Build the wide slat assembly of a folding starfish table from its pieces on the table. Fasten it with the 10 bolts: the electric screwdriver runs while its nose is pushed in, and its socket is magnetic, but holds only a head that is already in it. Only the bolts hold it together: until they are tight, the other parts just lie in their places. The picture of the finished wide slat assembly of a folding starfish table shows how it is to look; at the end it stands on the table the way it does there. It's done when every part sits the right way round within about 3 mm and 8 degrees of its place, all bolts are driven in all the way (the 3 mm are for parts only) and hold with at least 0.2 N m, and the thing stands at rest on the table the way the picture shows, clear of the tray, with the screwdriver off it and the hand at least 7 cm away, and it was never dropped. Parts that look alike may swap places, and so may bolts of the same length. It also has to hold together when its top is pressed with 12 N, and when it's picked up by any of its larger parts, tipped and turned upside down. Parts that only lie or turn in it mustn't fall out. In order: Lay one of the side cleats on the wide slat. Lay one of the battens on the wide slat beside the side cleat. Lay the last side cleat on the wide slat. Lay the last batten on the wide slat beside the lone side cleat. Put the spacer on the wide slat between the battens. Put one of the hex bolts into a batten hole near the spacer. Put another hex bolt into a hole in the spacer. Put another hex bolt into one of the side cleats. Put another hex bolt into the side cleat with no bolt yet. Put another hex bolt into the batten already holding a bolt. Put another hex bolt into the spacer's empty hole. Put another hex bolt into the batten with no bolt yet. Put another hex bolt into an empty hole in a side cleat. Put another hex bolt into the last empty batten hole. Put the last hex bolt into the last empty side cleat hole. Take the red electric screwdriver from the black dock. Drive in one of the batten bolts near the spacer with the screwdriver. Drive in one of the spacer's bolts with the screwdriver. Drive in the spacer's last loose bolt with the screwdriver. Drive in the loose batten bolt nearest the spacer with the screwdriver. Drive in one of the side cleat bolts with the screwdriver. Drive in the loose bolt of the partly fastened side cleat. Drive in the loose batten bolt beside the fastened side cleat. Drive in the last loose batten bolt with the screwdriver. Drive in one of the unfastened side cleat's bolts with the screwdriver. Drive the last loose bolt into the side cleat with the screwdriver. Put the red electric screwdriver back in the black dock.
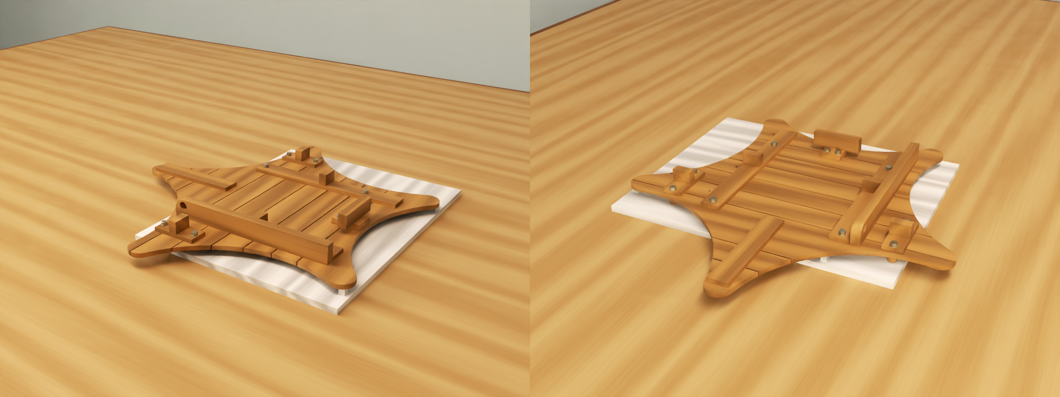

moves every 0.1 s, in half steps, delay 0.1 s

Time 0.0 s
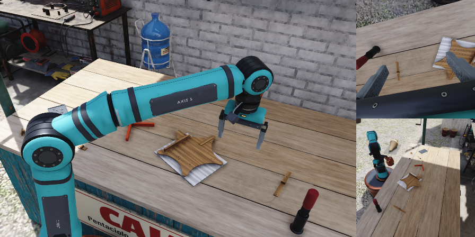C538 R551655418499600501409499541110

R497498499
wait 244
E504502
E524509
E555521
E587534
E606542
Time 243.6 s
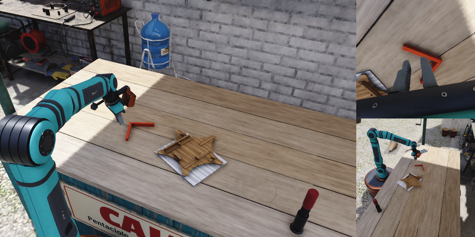C538 R432721524517598513440500580020

R387500555518504479500
R386502560518504479500
R385504562518504479500
R384504562518502478500
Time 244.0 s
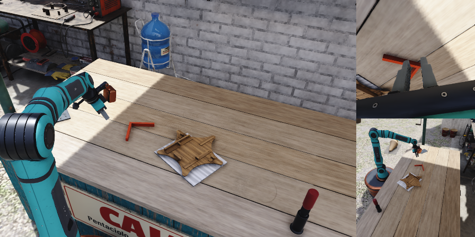C538 R413721534531593522441500581020

R384502560518502478500
R384498558518502478500
R382496557516504477500
R383496557516504477500
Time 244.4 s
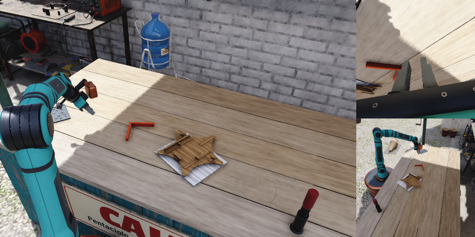C538 R396722543542586529443500582020

R385494559516504477500
R386496559517502478500
R389498556517502478500
R390500555517502478500
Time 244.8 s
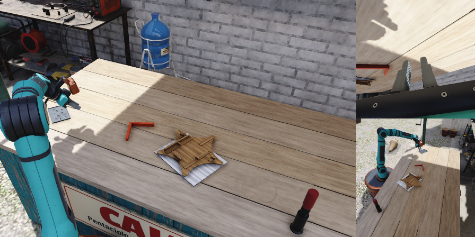C538 R374721555555575536445501583020

R390502555515504477500
R399514549514504478500
R410530540512502481500
R435550528510502487500
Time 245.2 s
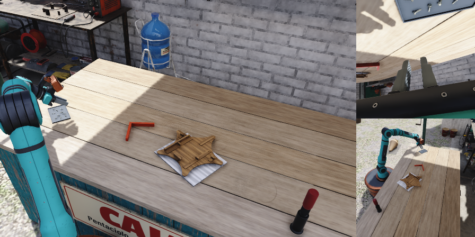C538 R355722564565563541447500585020

R458566519507500493500
R479572508
R489566503501500498500
R497550498
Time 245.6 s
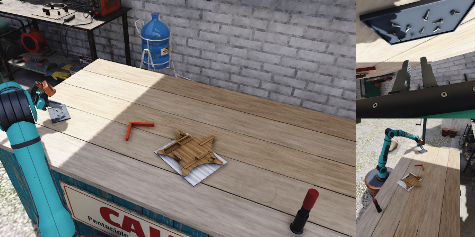C538 R346732569569557543447500585020

R499530497
hold
hold
hold
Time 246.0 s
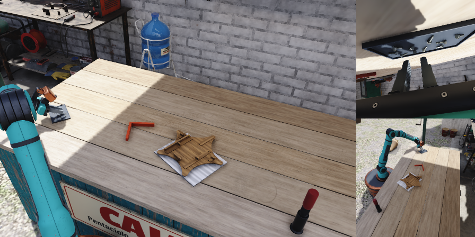C538 R345739568570557543447500585020

R501498498
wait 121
R498492499
R497490501500502500500
R496486502500506500500
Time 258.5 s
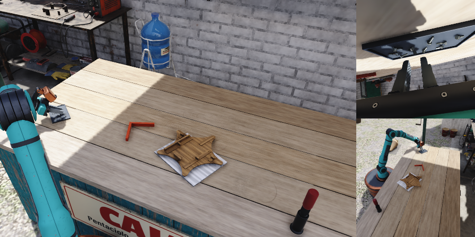C538 R345739569570557543447500585020

R496486507500514500500
R496486511500522500500
R493488517502530501500
R489490521502536501500
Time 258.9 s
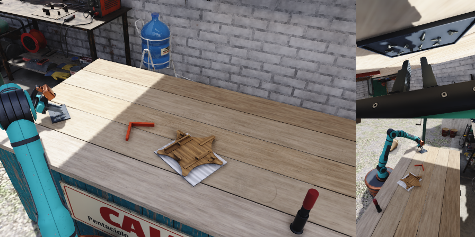C538 R344738570573557537455500589020

R486494525501540498500
R484498524501542498500
R483500524500544500500
R484498523500544500500
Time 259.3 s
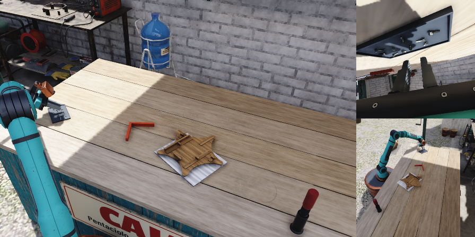C538 R342737574579557522473500596020

R485500524500542500500
R485504520500538500500
R487506517500532500500
R490508512500524500500
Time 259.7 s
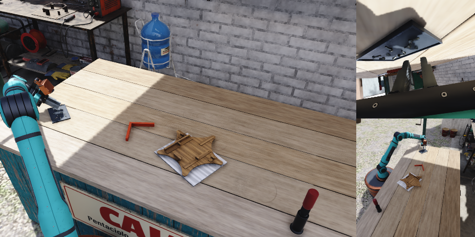C538 R339738579582557500500500600020

R492506506500516498500
R496506502
R500502500500504500500
R502500500
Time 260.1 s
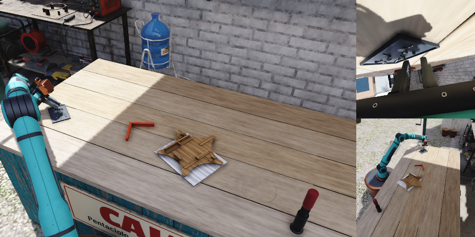C538 R337739580582557492510500600020

hold
hold
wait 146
R504500498502500500491
R508504497
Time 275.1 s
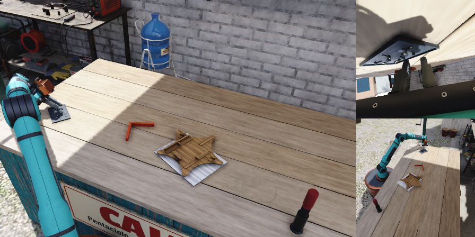C538 R337740580582557492510500600020

R512508495
R513510495
R512512495
R508512497
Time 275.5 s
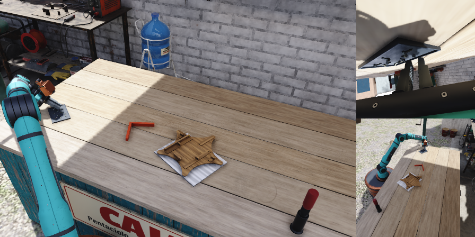C538 R339741580582557492510499600011

R504510498
hold
R500500498500498500489
hold
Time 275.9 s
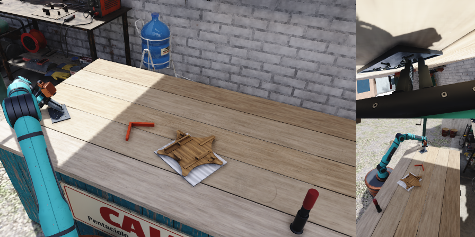C538 R340743580582557492510499599011

hold
hold
R502498498
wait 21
R500494498
R500486496
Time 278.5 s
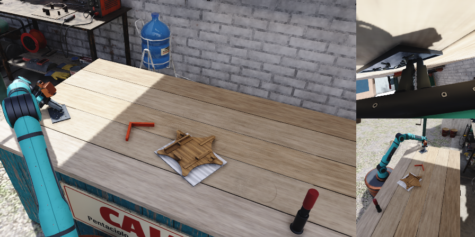C538 R340743580582557493509499600006

R500470496
R501452494
R511436489500502502500
R523428484498502504500
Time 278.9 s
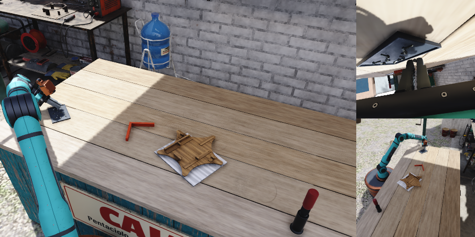C538 R340740580582557493509499600006

R537430472499504508500
R554440462501506514500
R575458452502508520500
R594474445503510524500
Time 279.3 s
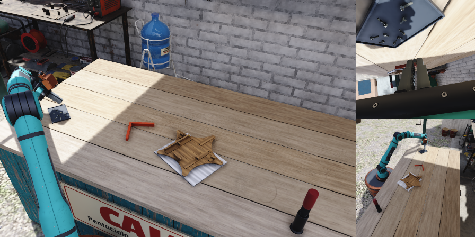C538 R345729576579560491511500599006

R607486440504512528500
R612492437504512528500
R615494435507512529500
R614496435507512529500
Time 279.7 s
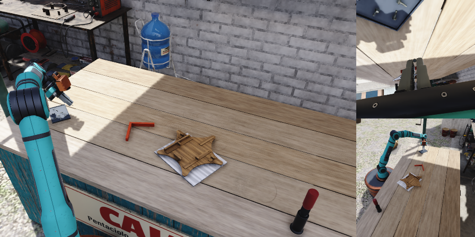C538 R364726565567573487518500598006

R614494437506512529500
R614490439506512527500
R611488441506512527500
R610486439509512527500
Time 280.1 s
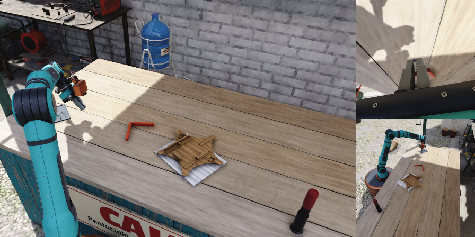C538 R381726556555583486524500597006

R610486441510512528500
R612486442510512528500
R616484441508512527500
R617484438509512527500
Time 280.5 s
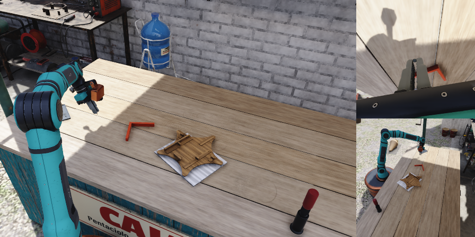C538 R402724545537592487532500595006

R618486437509512526500
R618488437512512526500
R615490442512512525500
R611492444512512525500
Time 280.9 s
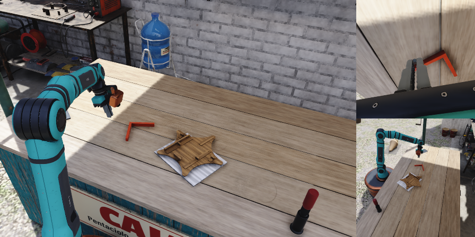C538 R419722537523597490538501593006

R613492443513512525500
R615494439512512526500
R617492438514512524500
R615494439512512525500
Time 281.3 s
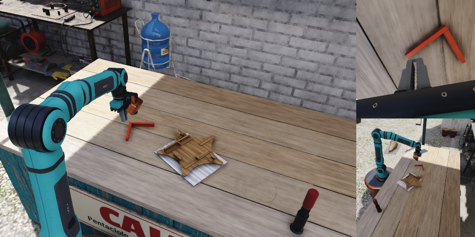C538 R441721526505600497545500589006

R614490441515512524500
R615490443513512525500
R616490444515512523500
R616490444516512523500
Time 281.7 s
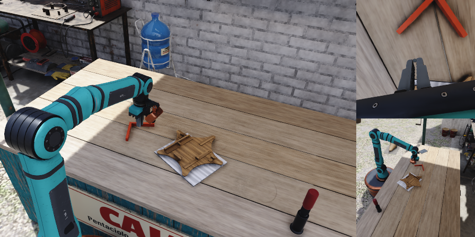C538 R461720516490599506551500586006

R617494443516512523500
R619496441515512524500
R615502446514512522500
R609508450514512520500
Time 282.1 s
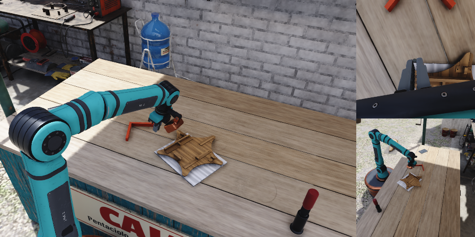C538 R481720507476596516557500582006

R592524460513510518500
R575540467511508515500
R550558477507506510500
R529568485
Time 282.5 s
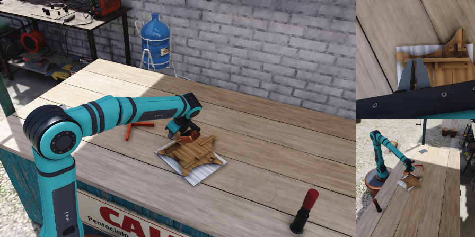C538 R496724500467591525562501579006

R511566491503502500500
R502558493
R499542496
R499526496
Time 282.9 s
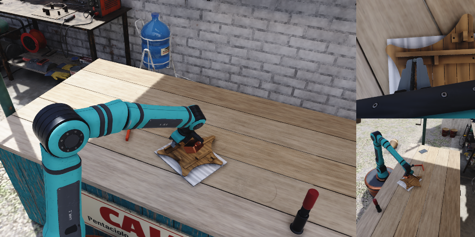C538 R499735499466590527563500578006

hold
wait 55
R496498498
R493500495
hold
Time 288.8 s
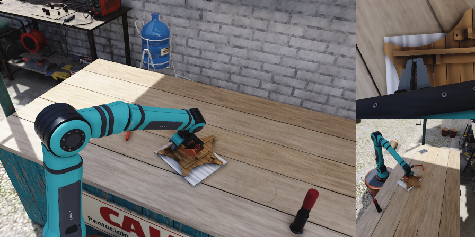C538 R499738499467590527563500578006

R495502497
hold
R497502500
R497502500
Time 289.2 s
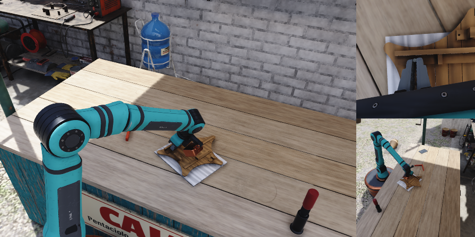C538 R499739498467590527563500578006

R497504500
hold
hold
hold
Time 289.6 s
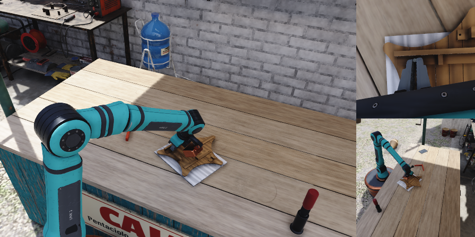C538 R498739498467590527563500578006

R499498498
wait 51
R497498500500500500514
R497498500500500500505
hold
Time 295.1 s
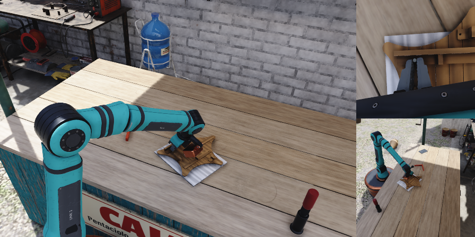C538 R499740498467590527563500578018

R497494500
R497488500
R499476498
R499464498
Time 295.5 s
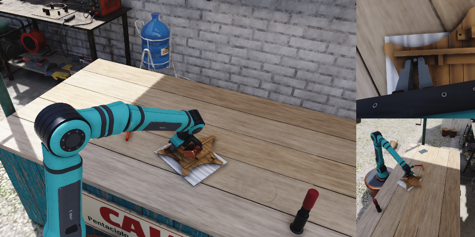C538 R498739498467590527563500578011

R502454499
R500450500
R500456500
R499466498
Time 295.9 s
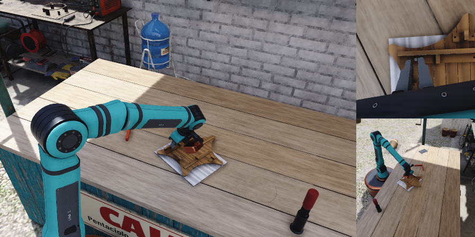C538 R499734498467590527563500578011

R499478498
hold
hold
hold
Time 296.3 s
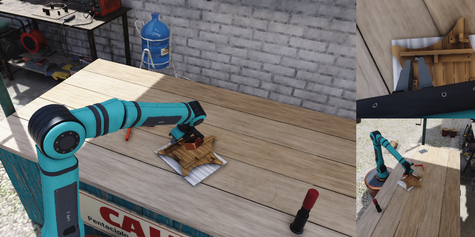C538 R499728498467590527563500578011

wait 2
B500501500
B500509500
B500524500
B499540500
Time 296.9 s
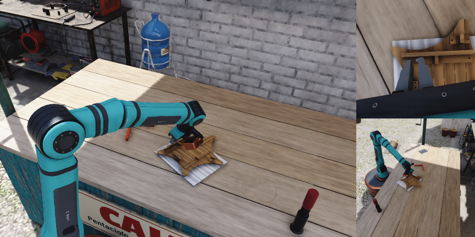C538 R497729499466590527563500578011

B499549501
R497496500 B499548501
B500539500
B500524500
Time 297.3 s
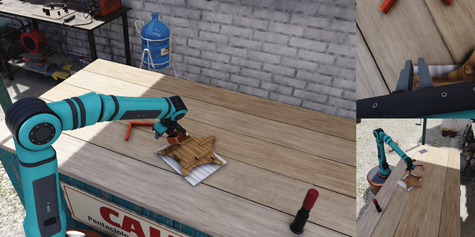C538 R480728506467590527563500578011

hold
hold
hold
hold
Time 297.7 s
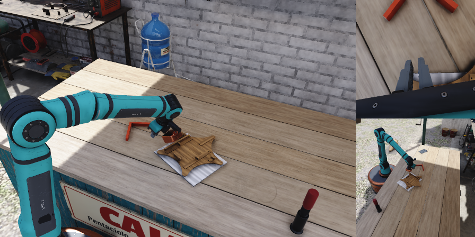C538 R475728508467590527563500578011

hold
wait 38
R497494500
R491490502499498498500
R479484509496496495500
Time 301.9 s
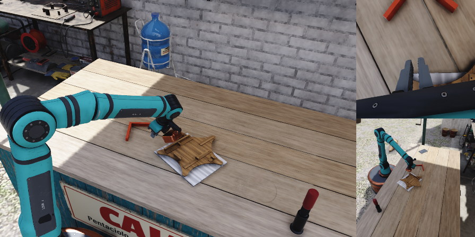C538 R475728509467590527563500578011

R461482518494490492500
R439482530492486486500
R419486536488480481509
R401490540485476476500
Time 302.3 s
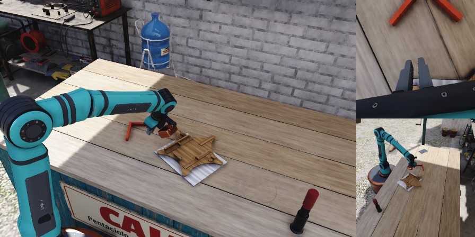C538 R469726512470593521558500582011

R388494542484474472500
R381496544483472468500
R378496545486472467500
R378496543487470466500
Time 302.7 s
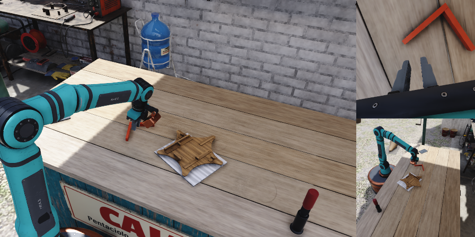C538 R453725518482598510546500589020

R379496544489472468500
R381498548489472468500
R382502550490472467500
R384506552491470465500
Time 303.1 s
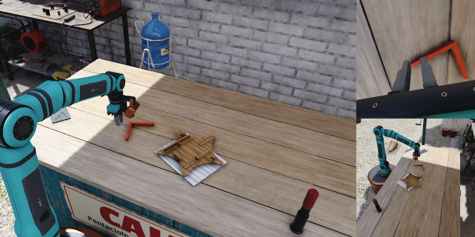C538 R430725527503600499529500596020

R386508553492470465500
R386510555496470466500
R386510556498472466500
R387508556499472466500
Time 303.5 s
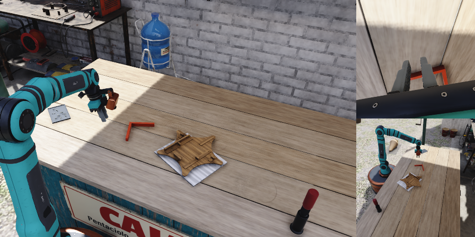C538 R410727536525597497511500599020

R389506555499472466500
R387506555500472466500
R387508552501472466500
R387512551505470464500
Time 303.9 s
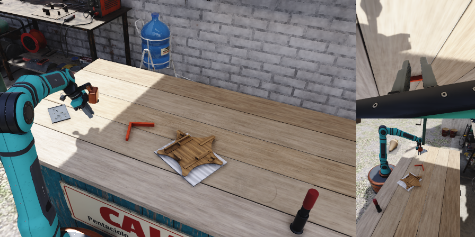C538 R391729546544590502495500600020

R388516553506470464500
R387518554508470467500
R386518555507472467500
R383522554509472467500
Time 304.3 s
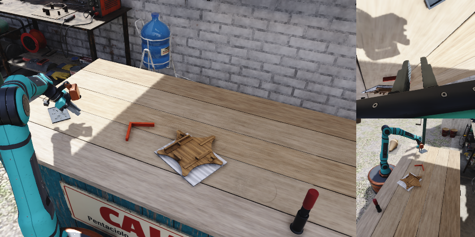C538 R375731554559580512480500598020

R386524553512472468500
R395524549512474472500
R410524542510478476500
R430522534509482482500
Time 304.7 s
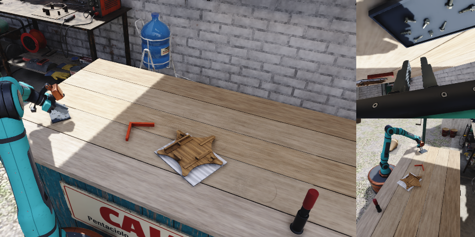C538 R353736564571565528463500593020

R449518525508488486500
R469514515506492492500
R484508506
hold
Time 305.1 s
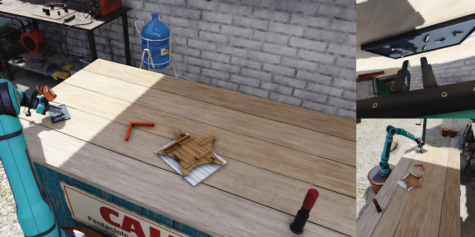C538 R345739569574557535457500590020

hold
R501498498
hold
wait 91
R503498499500500500490
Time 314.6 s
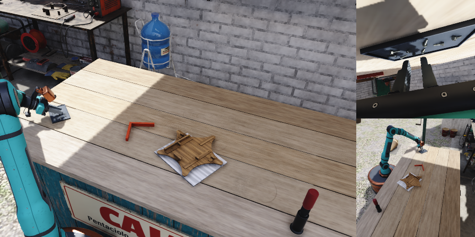C538 R344740569574557536456500590020

R507502499
R511508501
R513510502
R513512502
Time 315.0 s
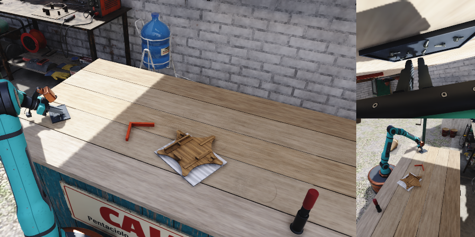C538 R345741569574557536456500590010

R509512500
R504510500
hold
R501500498500500500490
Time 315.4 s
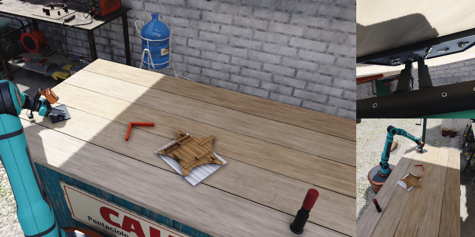C538 R347743570574557536456500590010

hold
R501498498
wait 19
R501496498
R501492498
R504482497
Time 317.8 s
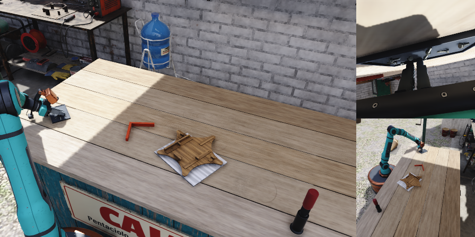C538 R347743570574557536456500590006

R507468495
R514458489499498502500
R527452482497498505500
R544454472495498511500
